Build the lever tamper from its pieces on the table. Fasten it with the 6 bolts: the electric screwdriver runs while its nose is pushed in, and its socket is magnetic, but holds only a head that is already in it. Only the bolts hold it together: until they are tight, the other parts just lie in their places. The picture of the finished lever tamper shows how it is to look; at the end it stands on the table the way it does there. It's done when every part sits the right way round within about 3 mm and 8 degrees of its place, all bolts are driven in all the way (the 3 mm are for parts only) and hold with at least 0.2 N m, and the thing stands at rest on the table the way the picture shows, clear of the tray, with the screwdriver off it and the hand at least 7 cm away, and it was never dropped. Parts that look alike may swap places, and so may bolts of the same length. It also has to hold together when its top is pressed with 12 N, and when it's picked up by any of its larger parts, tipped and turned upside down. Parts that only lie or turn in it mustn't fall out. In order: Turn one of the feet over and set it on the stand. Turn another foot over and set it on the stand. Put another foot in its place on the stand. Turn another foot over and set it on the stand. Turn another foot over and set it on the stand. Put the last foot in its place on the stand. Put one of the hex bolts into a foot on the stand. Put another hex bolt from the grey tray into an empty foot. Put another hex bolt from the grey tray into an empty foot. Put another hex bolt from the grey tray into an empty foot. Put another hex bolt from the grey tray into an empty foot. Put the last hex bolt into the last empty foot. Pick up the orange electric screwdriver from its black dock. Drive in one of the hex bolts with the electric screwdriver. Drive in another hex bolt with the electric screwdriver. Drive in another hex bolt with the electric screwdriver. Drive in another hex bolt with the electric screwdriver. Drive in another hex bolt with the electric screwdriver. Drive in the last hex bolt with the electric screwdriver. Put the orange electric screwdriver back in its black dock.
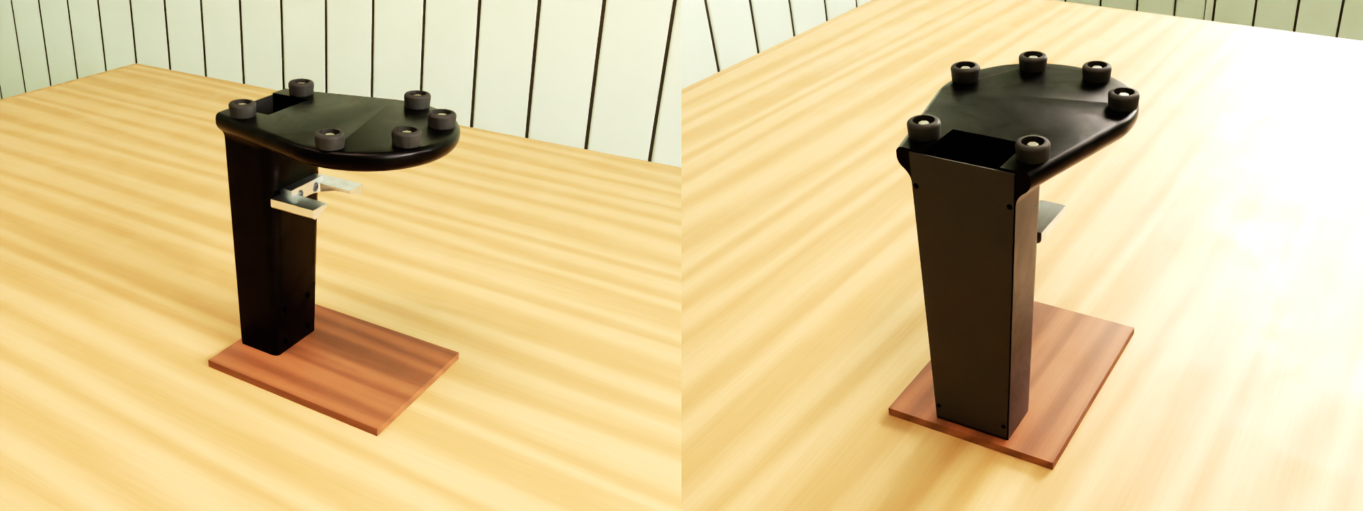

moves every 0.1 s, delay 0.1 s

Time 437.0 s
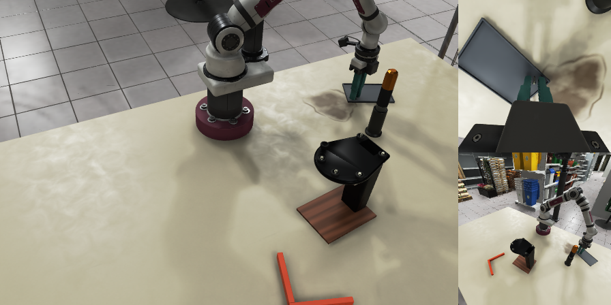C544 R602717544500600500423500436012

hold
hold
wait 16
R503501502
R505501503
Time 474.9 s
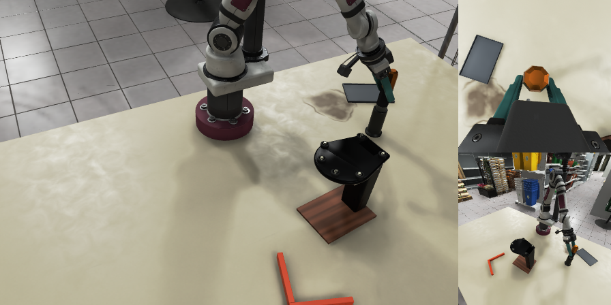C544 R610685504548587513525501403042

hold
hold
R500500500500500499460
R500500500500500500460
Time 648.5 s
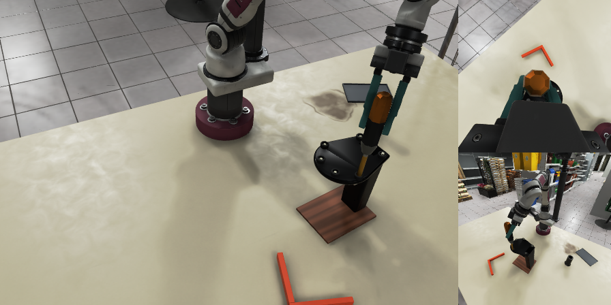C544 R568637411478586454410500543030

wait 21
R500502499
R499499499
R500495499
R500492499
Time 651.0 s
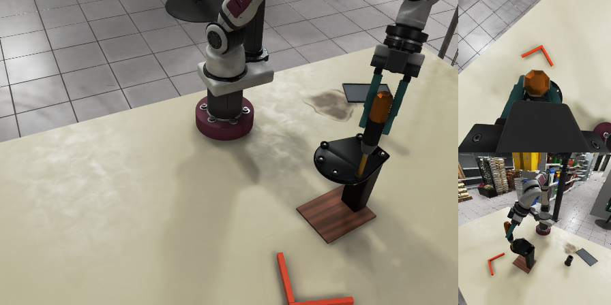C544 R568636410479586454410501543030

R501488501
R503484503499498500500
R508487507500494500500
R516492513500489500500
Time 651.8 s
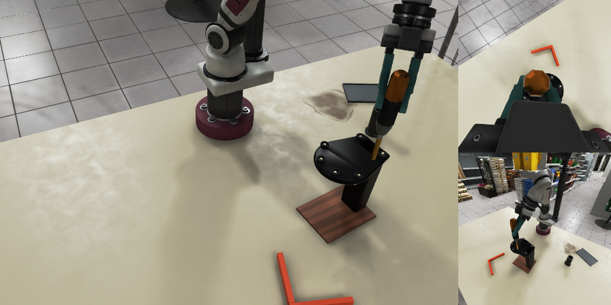C544 R578630419490586450402500519030

R516497517501488500500
R512499512500492500500
R508499507500495500500
hold
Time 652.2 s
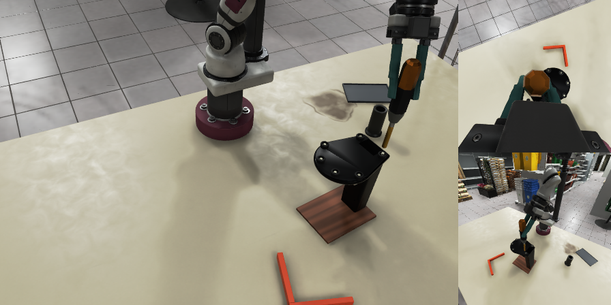C544 R584629426499586449400501504030

hold
hold
hold
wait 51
R500502500
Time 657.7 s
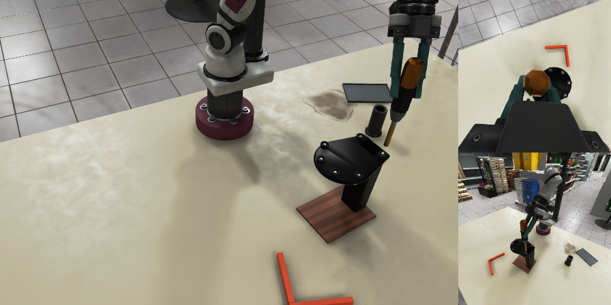C544 R584629426499586449400501503030

R500506499
R500507499
R499506499
R499505500
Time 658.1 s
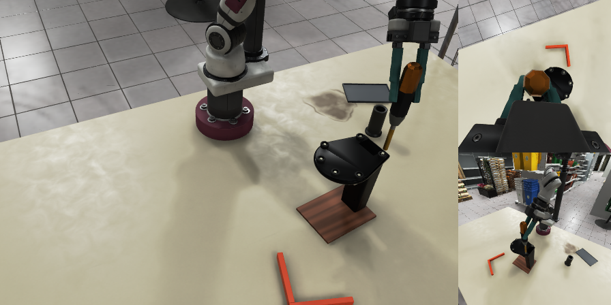C544 R584632425499586449400501503030

R500504500
R500502501
hold
R500500500
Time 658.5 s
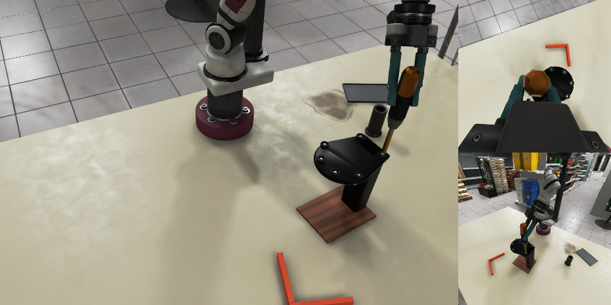C544 R584634426499586449400501503030

hold
R499500500
R500500500
hold
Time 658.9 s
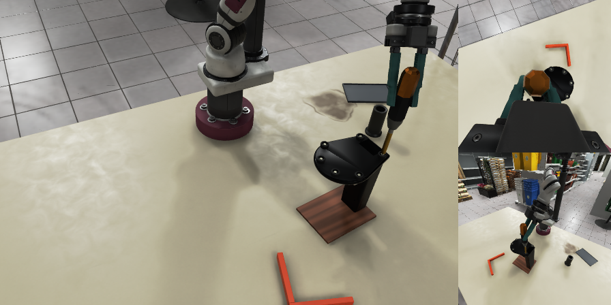C544 R584634425499586449400501503030

R501500501
hold
R500500500
hold
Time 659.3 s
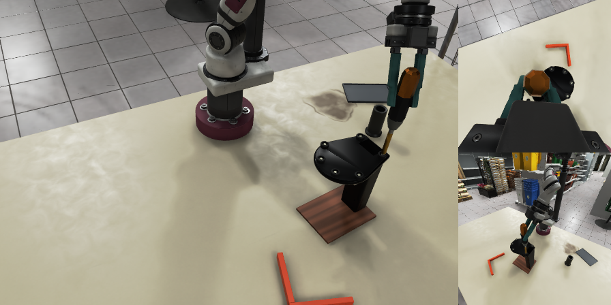C544 R584634426499586449400501503030

R500501500
hold
hold
hold
hold
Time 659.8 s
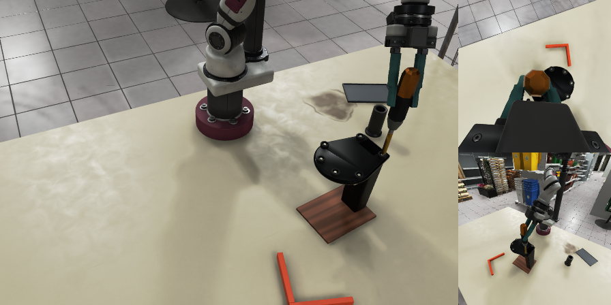C544 R584634426499586449400501503030

hold
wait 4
R500501499501501500500
R500501497502503500500
R500500497502505500500
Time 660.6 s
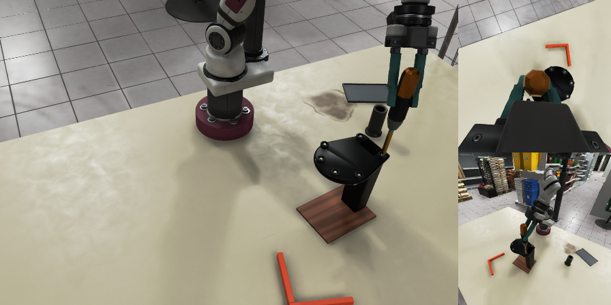C544 R584634425498587450400500504030

R499499499501507500500
R499499500500509500500
R500499500500510500500
R500499500500510500500
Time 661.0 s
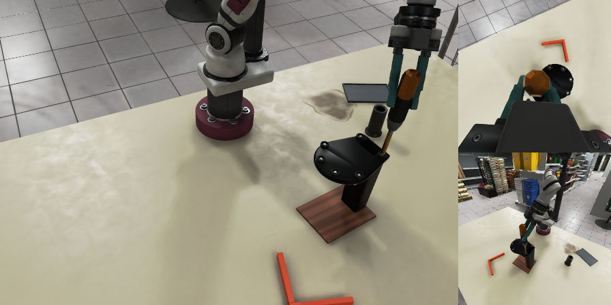C544 R584634425492587452401500516030

R500499500499509500500
R500499500499509500500
R499499500500510500500
R499500500500510500500
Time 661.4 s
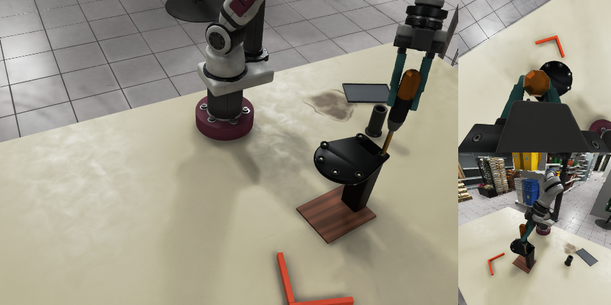C544 R584634425485587454405500530030

R500500501499508500500
R500500501499507500500
R500500500500506500500
hold
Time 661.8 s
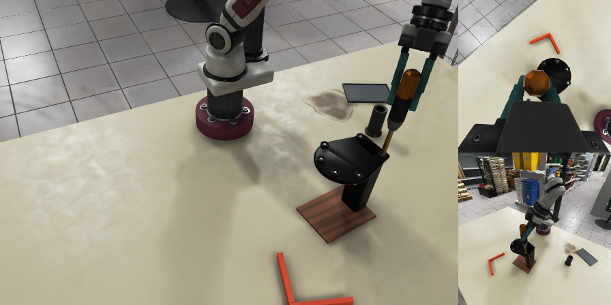C544 R584634425480587455408500540030

R500500500500501500500
R500500500
hold
hold
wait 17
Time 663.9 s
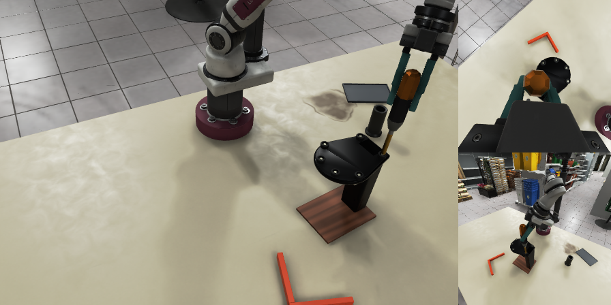C544 R584634425478587456410499543030

hold
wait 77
R500500500500502500500
R500500500500504500500
R500500500500506500500
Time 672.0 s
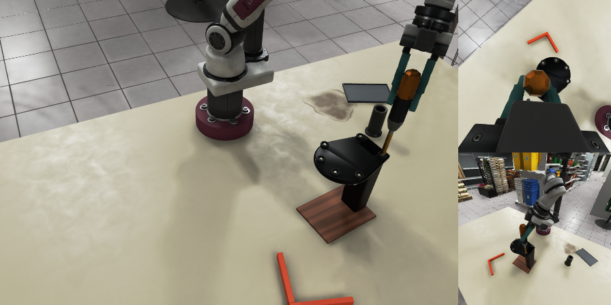C544 R584634425477587456411499545030

R500500500500508499500
R499499500500509499500
R499499500500509500500
R499499500500508501500
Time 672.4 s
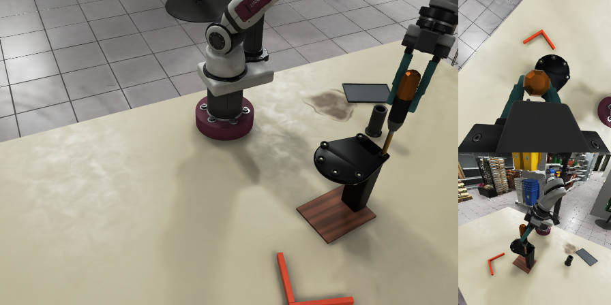C544 R583635425473587460417499555030

R499499500499508500500
R500499500499507500500
R500500500500506500500
R500500500500504500500
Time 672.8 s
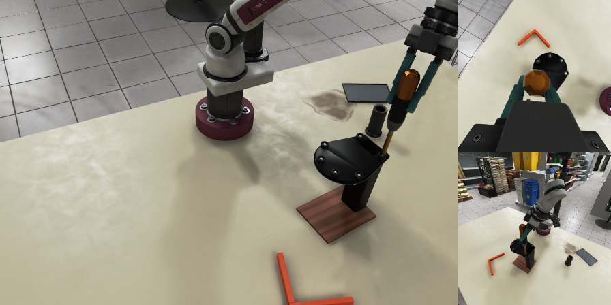C544 R583635425468587463423499564030

hold
R500499501
hold
hold
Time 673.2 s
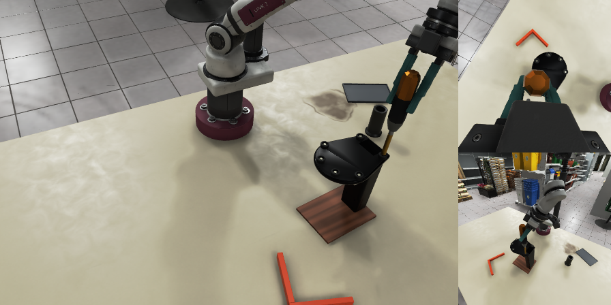C544 R583635425467587464425499566030

hold
hold
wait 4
R500500502499500500500
R500501503498500500500
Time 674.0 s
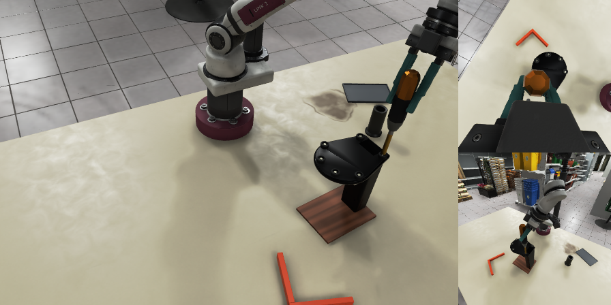C544 R583635426467587463425500566030

R500501503
R500502502
R500503502
R500504501
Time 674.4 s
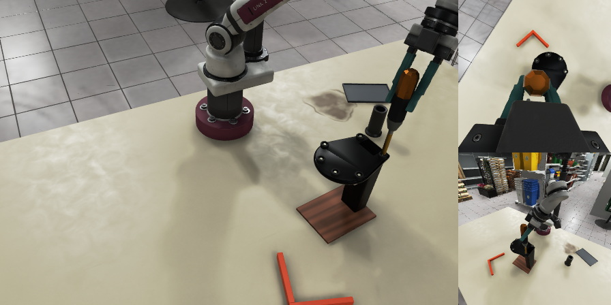C544 R583635426467586461425501566030

R500504501
R500504501
R500505501
hold
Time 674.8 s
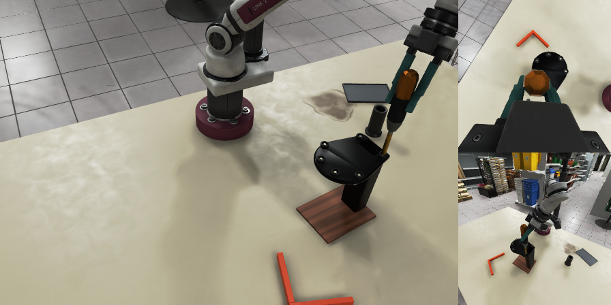C544 R583636426467586461425501566030

R500504500
R501504500500500500500
R501503500
hold
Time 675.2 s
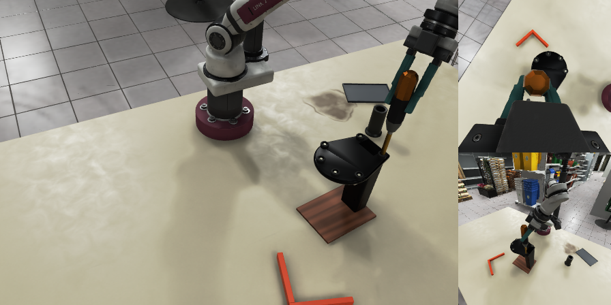C544 R583636427467586461425501566030

hold
hold
hold
hold
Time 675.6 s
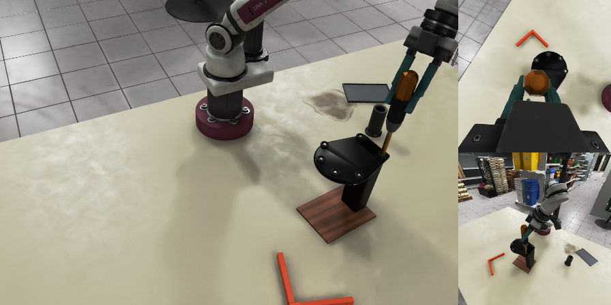C544 R583636427467586461425501566030

hold
R500503500
hold
R501503499
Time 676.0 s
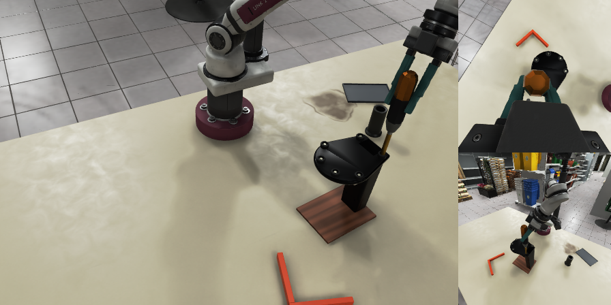C544 R583636427467586461425501566030

hold
hold
R500504500
hold
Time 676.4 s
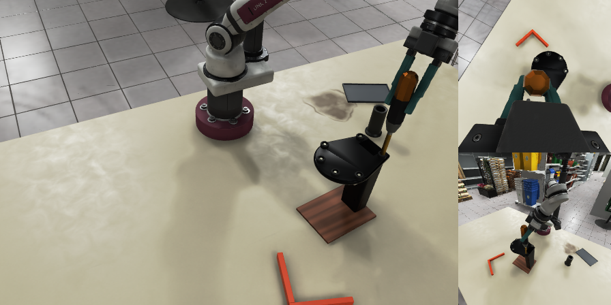C544 R583636426467586461425501566030

hold
hold
hold
R501504500
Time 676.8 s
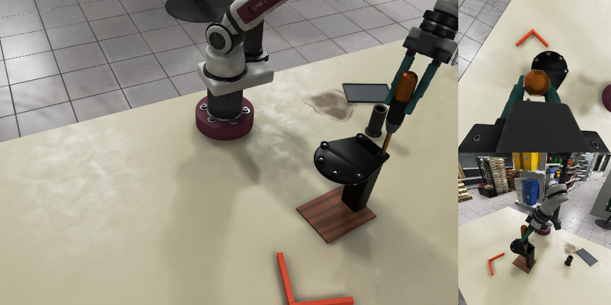C544 R583637427467586461425501566030

hold
hold
R500504499
hold
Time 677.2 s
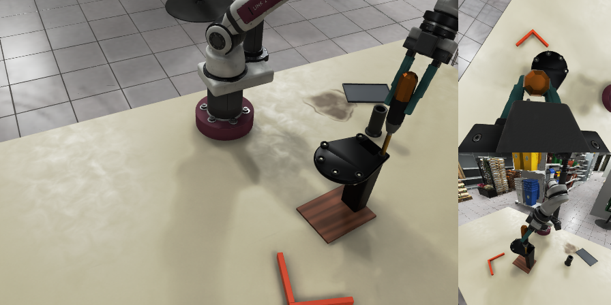C544 R583637427467586461425501566030

hold
R500504500
hold
hold
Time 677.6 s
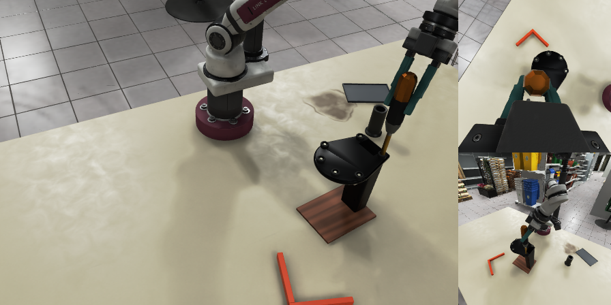C544 R583637427467586461425501566030

hold
hold
hold
hold
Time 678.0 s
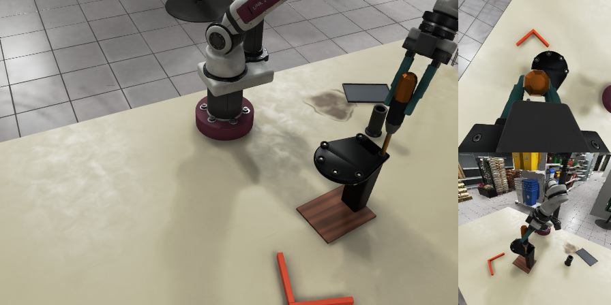C544 R583637427467586461424501565030

hold
hold
hold
hold
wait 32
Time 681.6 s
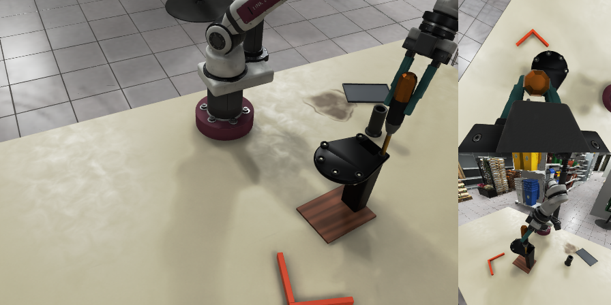C544 R583637427467586461425501566030

hold
hold
hold
hold
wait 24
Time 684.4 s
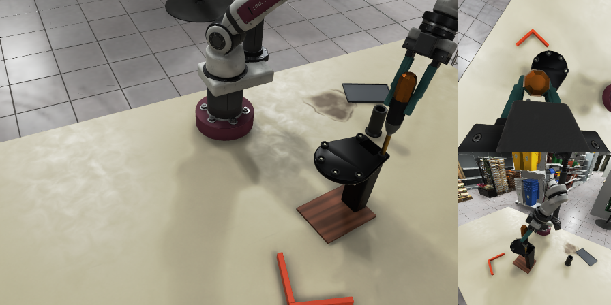C544 R583637427467586461425501566030

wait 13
R501501499
R501498499
R500494500
R501491500
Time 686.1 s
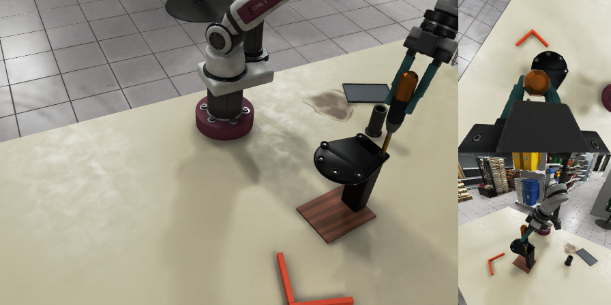C544 R583636426467586462425501566030

R502487503
R504486506
R510490517500498500500
R517497529500496501500
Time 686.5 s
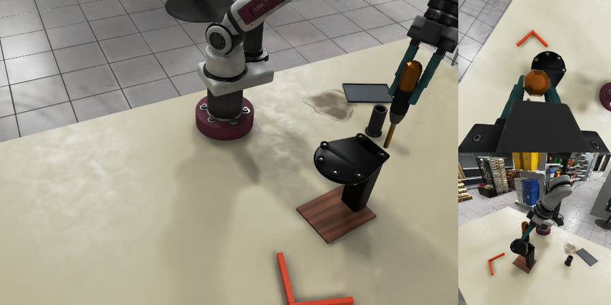C544 R585631430468586461424501565030

R520502538500496501500
R521506542500496500500
R520510544501495499500
R519513543501495499500
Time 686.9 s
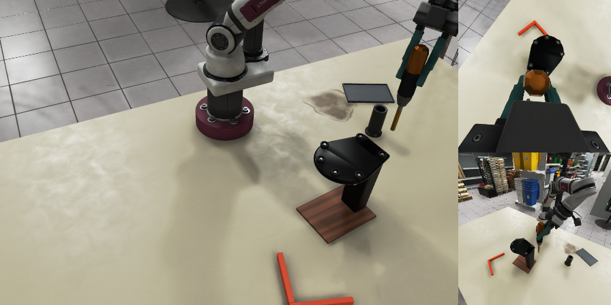C544 R593633445470586459420501561030

R518515543501495500500
R516516543500495500500
R514518543500495500500
R512520543501496500500
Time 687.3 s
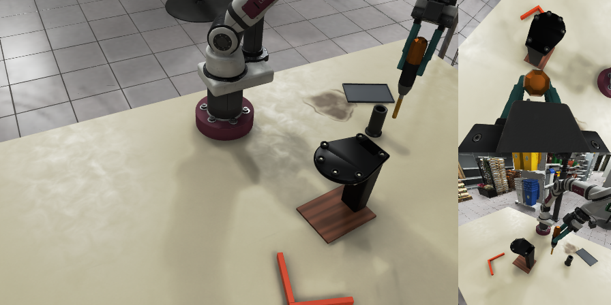C544 R601641466473586456415501553030

R511521543501496500500
R511522543501495500500
R511521543501495500500
R510520543501495500500
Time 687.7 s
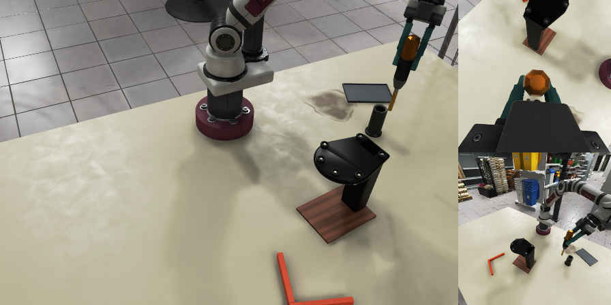C544 R605650485476586454412501547030

R508518540501496499500
R506514534501497499500
R504509525501497500500
R502506517
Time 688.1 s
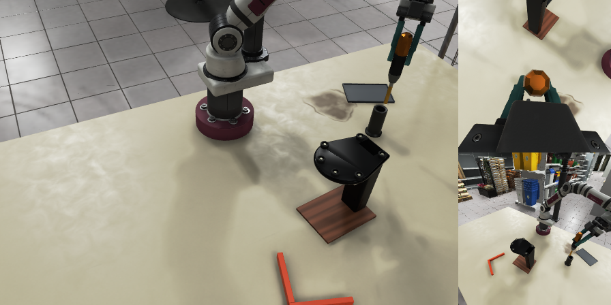C544 R608657500479586454409501542030

R500503509
R500501503
hold
R500499500500499500500
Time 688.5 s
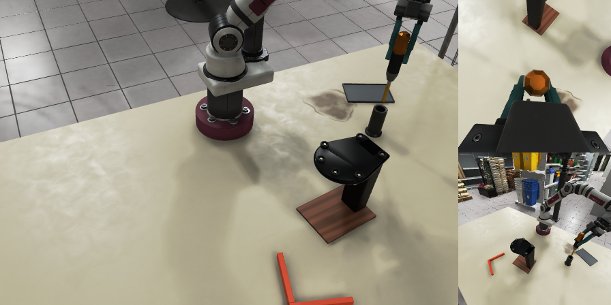C544 R608658502479586454409501542030

hold
hold
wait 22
R500502500
R500507500
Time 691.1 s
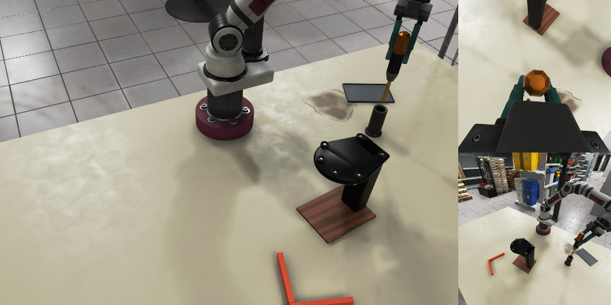C544 R608658502480586454409501541030

R500511500
R500513501
R500515501
R500516501
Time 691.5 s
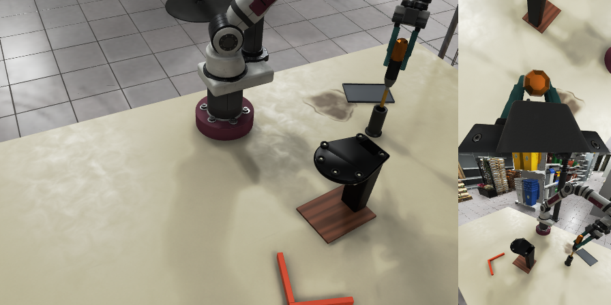C544 R608664502480586454409501541030

R499518501
R499520501
R500522500
R501523500
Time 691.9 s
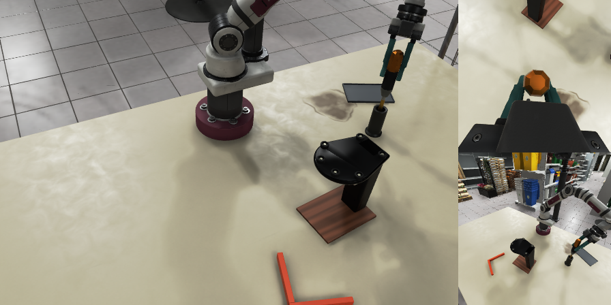C544 R608673502480586454409501541030

R500521500
R500516500
R500511500
R500507500
